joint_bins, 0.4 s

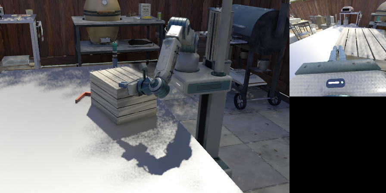R joints -55 63 -2 68 -65 99 -48, 550 326 210, 49 -85 -18, -86 -50 5, 6. Torso joints 526. Base. Camera 855 1555 662, -30 -88 -37, -95 31 2

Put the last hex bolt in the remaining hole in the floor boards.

128 129 128 128 128 128 129 0 128 128 128 128
